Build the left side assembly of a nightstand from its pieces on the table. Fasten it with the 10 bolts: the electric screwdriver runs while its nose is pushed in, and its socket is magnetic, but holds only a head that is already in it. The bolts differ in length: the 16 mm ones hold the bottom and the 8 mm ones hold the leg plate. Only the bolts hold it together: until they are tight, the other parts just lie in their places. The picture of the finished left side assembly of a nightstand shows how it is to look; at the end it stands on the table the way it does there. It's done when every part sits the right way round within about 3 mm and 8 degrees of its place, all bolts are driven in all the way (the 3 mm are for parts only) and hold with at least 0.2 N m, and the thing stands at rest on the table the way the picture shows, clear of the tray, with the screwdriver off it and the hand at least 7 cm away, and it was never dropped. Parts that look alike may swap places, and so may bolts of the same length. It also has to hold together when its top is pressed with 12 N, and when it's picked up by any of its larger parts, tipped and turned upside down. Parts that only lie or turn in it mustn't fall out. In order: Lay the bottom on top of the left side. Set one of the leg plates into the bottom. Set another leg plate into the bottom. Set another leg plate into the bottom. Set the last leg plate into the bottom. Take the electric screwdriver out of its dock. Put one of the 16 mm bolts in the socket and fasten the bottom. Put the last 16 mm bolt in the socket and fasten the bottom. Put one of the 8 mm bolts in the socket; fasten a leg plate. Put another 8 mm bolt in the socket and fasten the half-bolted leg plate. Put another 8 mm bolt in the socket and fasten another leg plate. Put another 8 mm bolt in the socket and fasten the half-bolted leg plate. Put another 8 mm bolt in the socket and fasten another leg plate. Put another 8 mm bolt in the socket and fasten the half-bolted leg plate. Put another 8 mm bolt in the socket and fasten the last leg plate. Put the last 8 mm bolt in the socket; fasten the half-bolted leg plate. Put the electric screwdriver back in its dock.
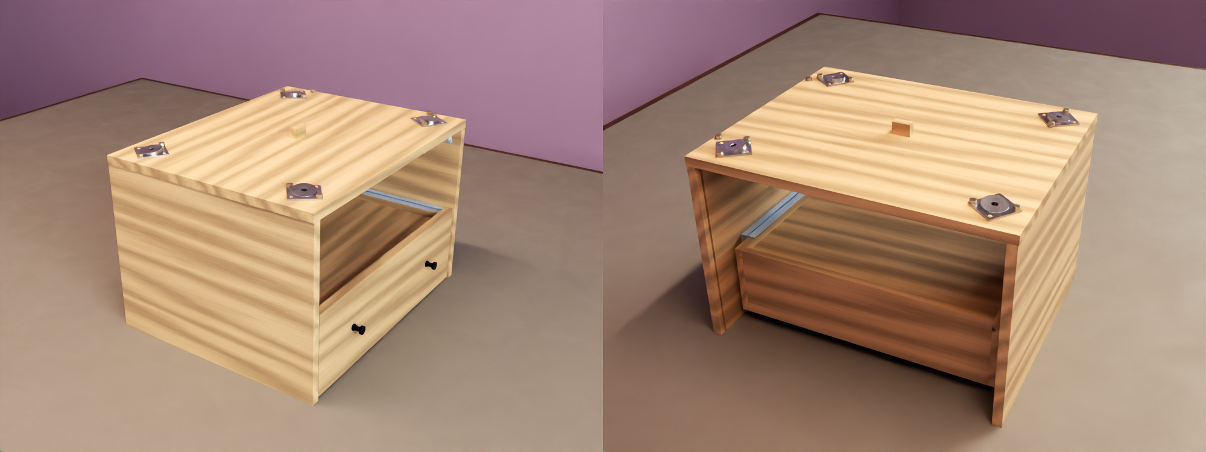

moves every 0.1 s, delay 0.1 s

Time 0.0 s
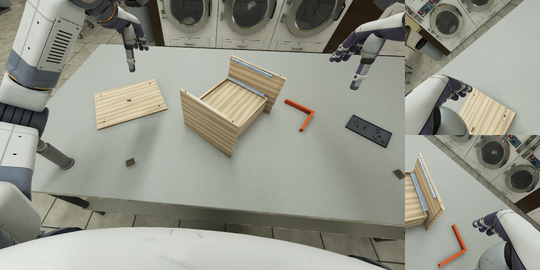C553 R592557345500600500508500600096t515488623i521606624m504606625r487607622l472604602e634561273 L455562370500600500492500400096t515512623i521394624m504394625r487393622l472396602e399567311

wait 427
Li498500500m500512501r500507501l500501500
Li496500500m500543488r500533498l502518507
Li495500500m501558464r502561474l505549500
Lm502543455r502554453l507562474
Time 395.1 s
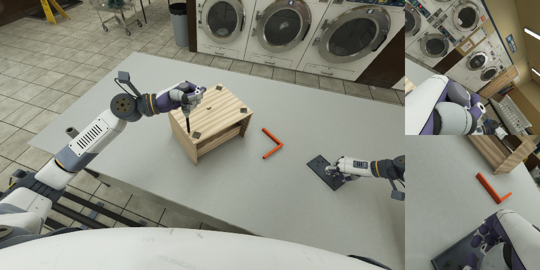C553 R644668319494600504414493551002t518535606i518559608m506543574r490541566l478539560e630595243 L505575336589499455455507411000t535435602i520461567m505463567r491468563l478469561e396605280

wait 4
Lt498496497
hold
Lm500492490
hold
hold
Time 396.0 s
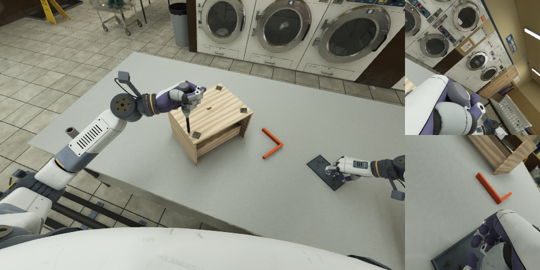C553 R644668319494600504414493551002t518535606i518559608m506543574r490541566l478539560e630595243 L505575336589499455455507411000t534435601i520461567m506463567r491468563l478469561e396605280

hold
Li501492489
Lm501492490
hold
Lt499496498
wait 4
Lm500492490
hold
Ll501492486
Lt499495497
hold
Lm499492490
hold
hold
hold
Ll500492486
hold
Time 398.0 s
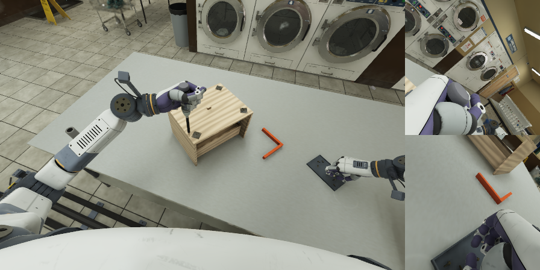C553 R644668319494600504414493551002t518535606i518559608m506543574r490541566l478539560e630595243 L505575336589499455455507411000t535435602i520461567m505463567r491468563l479469561e396605280

hold
hold
Lm500492490
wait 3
Li500492489
hold
Lm501492490
Lt500495497
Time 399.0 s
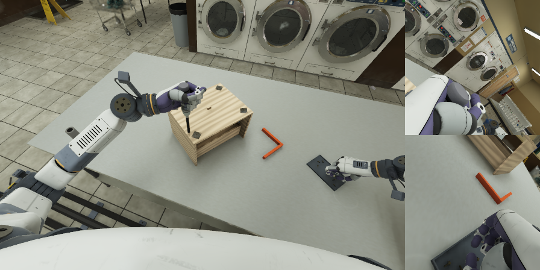C553 R644668319494600504414493551002t518535606i518559608m506543574r490541566l478539560e630595243 L505575336589499455455507411000t535435602i520461567m505463567r491468563l478469561e396605280

Li501492489
hold
hold
Lt499495497
hold
Li502492489
hold
Lm500492490
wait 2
Ll500492487
Lm499492490
hold
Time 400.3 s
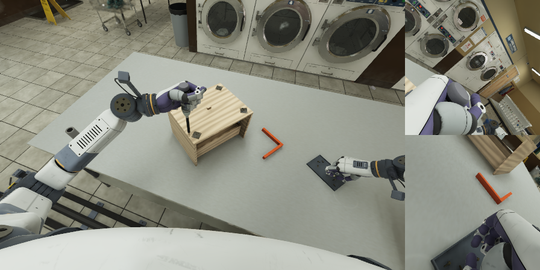C553 R644668319494600504414493551002t518535606i518559608m506543574r490541566l478539560e630595243 L505575336589499455455507411000t535435602i520461567m506463567r491468563l478469561e396605280

hold
Li501492489
hold
hold
hold
hold
Lt498495496
Lm500492490
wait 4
Lt499496498m501491490
hold
hold
hold
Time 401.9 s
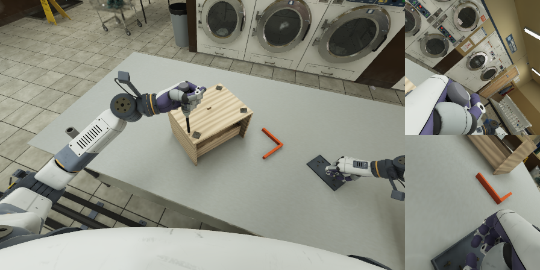C553 R644668319494600504414493551002t518535606i518559608m506543574r490541566l478539560e630595243 L505575336589499455455507411000t535435602i520461567m506463567r491468563l478469561e396605280

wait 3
Lm500492490l500492486
Li500492489
hold
hold
Lm499492490
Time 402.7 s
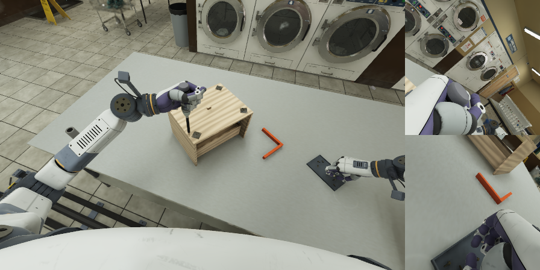C553 R644668319494600504414493551002t518535606i518559608m506543574r490541566l478539560e630595243 L505575336589499455455507411000t535435602i520461567m506463567r491468563l478469561e396605280

Li501492489
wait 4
Li502492489
hold
Lm500491490
hold
hold
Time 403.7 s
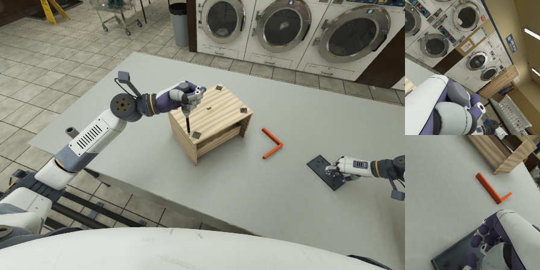C553 R644668319494600504414493551002t518535606i518559608m506543574r490541566l478539560e630595243 L505575336589499455455507411000t535435602i520461567m505463567r491468563l478469561e396605280

Lm501492490
hold
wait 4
Li501492489
Lm500492490
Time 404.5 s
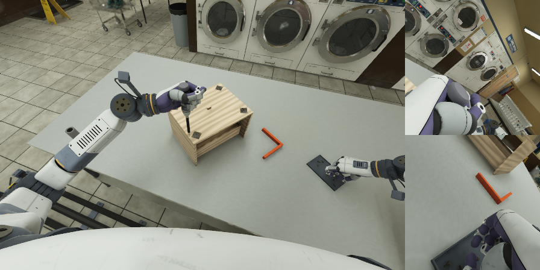C553 R644668319494600504414493551002t518535606i518559608m506543574r490541566l478539560e630595243 L505575336589499455455507411000t535435602i520461567m506463567r491468563l478469561e396605280

hold
hold
hold
Lm499492490
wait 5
Ll501492486
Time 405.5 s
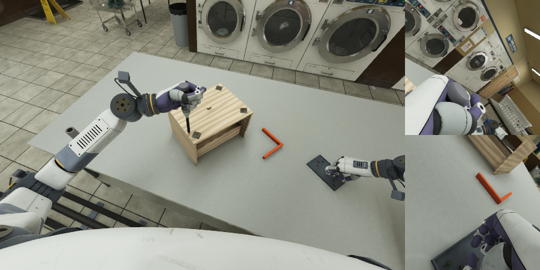C553 R644668319494600504414493551002t518535606i518559608m506543574r490541566l478539560e630595243 L505575336589499455455507411000t535435602i520461567m505463567r491468563l478469561e396605280

hold
Lm500492490
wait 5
Lm501492490
hold
Ll500492487
hold
hold
hold
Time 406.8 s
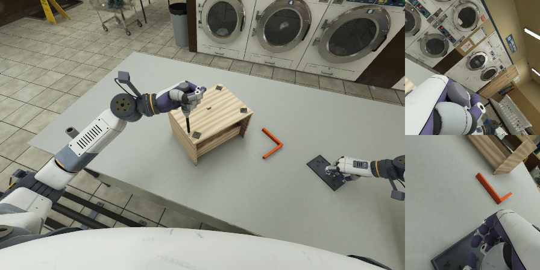C553 R644668319494600504414493551002t518535606i518559608m506543574r490541566l478539560e630595243 L505575336589499455455507411000t535435602i520461567m506463567r491468563l478469561e396605280

Lm500492490
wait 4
Li500492489r498489490
Lm499492490
hold
Li501492489
hold
Lr499489491
hold
hold
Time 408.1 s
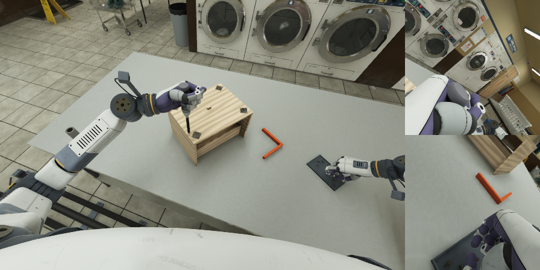C553 R644668319494600504414493551002t518535606i518559608m506543574r490541566l478539560e630595243 L505575336589499455455507411000t535435602i520461567m505463567r490468563l478469561e396605280

Lm500492490
Lt500496497i502492489
hold
Lm501492490
hold
hold
Lt499496498
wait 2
Li501492489
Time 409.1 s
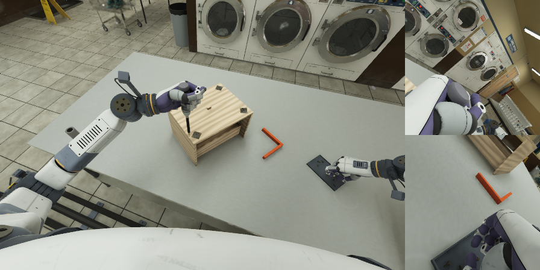C553 R644668319494600504414493551002t518535606i518559608m506543574r490541566l478539560e630595243 L505575336589499455455507411000t535435602i520461567m506463567r491468563l478469561e396605280

Lm500492490
hold
Lr499489491
hold
Lt498496497
Lm499492490
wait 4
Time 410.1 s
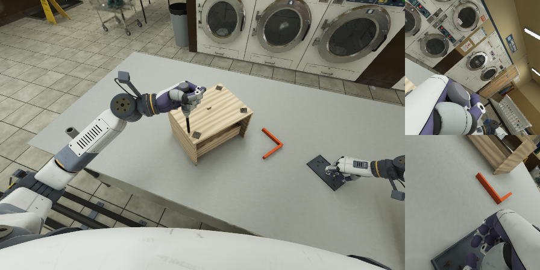C553 R644668319494600504414493551002t518535606i518559608m506543574r490541566l478539560e630595243 L505575336589499455455507411000t535435602i520461567m505463567r491468563l478469561e396605280

hold
hold
Lm500492490
hold
Ll500492486
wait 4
Lm501492490
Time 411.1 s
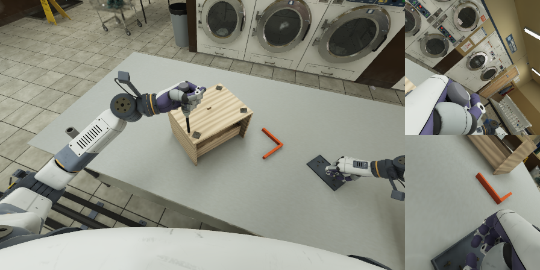C553 R644668319494600504414493551002t518535606i518559608m506543574r490541566l478539560e630595243 L505575336589499455455507411000t535435602i520461567m505463567r491468563l478469561e396605280

hold
Lt499496498i500492489
hold
hold
Li501492489
Lm500492490
hold
hold
Lt499495497
hold
hold
hold
Li502492489m499492490
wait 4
Lm500492490
hold
hold
Li501492489
hold
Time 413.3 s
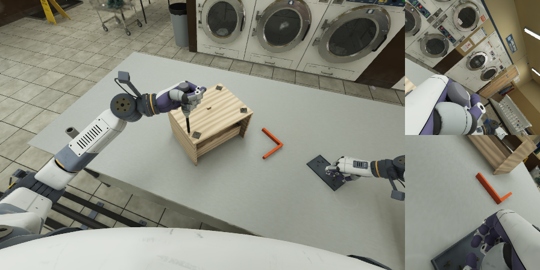C553 R644668319494600504414493551002t518535606i518559608m506543574r490541566l478539560e630595243 L505575336589499455455507411000t535435602i520461567m505463567r491468563l478469561e396605280

hold
hold
hold
hold
Lm501492490
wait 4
Lm500492490
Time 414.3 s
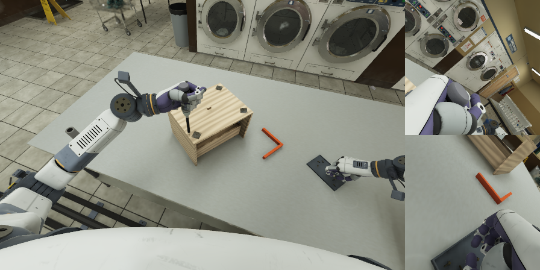C553 R644668319494600504414493551002t518535606i518559608m506543574r490541566l478539560e630595243 L505575336589499455455507411000t535435602i520461567m506463567r491468563l478469561e396605280

Lt500495497
hold
hold
hold
hold
Lm499492490
Lt499495496
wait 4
Lm500492490
Lt498495498
hold
hold
Lt499495497
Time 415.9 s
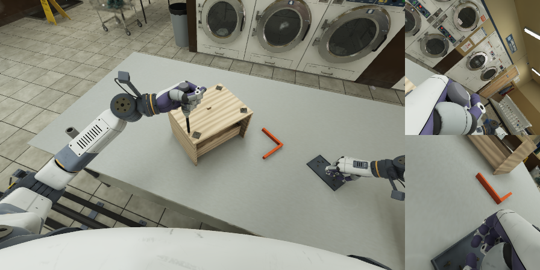C553 R644668319494600504414493551002t518535606i518559608m506543574r490541566l478539560e630595243 L505575336589499455455507411000t535435602i520461567m505463567r491468563l478469561e396605280

hold
hold
hold
Lt499495496
Lm501492490
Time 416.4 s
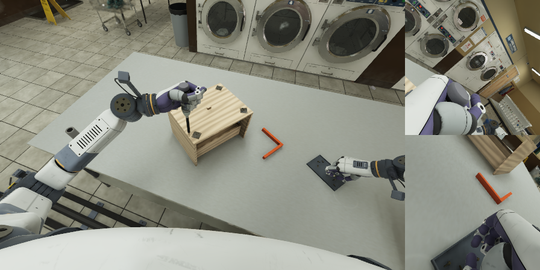C553 R644668319494600504414493551002t518535606i518559608m506543574r490541566l478539560e630595243 L505575336589499455455507411000t535435603i520461567m505463567r491468563l478469561e396605280

hold
Li500492489
hold
hold
Li501492489
Lm500492490
Lr499489490
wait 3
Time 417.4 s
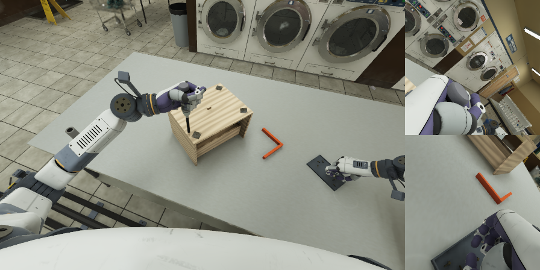C553 R644668319494600504414493551002t518535606i518559608m506543574r490541566l478539560e630595243 L505575336589499455455507411000t535434602i520461567m506463567r491468563l478469561e396605280

hold
Lm499492490
Lt499496498l501492487
Li502492489
Lr499489491
hold
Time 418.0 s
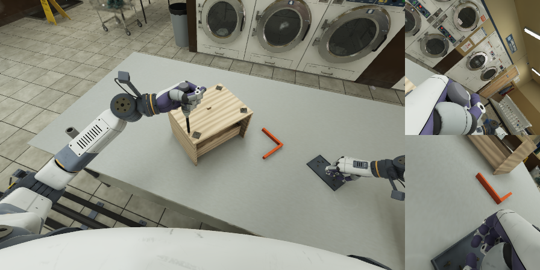C553 R644668319494600504414493551002t518535606i518559608m506543574r490541566l478539560e630595243 L505575336589499455455507411000t535435602i520461567m505463567r491468563l479469561e396605280

hold
hold
Lm500492490
Ll500492487
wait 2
Li501492489
hold
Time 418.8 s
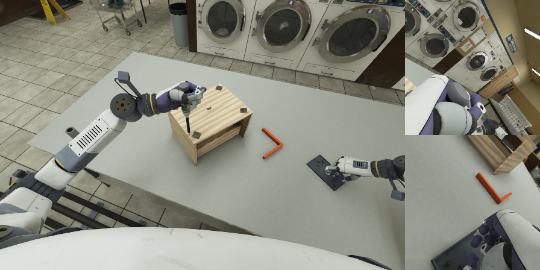C553 R644668319494600504414493551002t518535606i518559608m506543574r490541566l478539560e630595243 L505575336589499455455507411000t535435602i520461567m505463567r491468563l478469561e396605280

Lr498489491
Lm501492490
hold
hold
Lt499495497
hold
hold
Lr499489491
Lm500492490
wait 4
Lm499492490
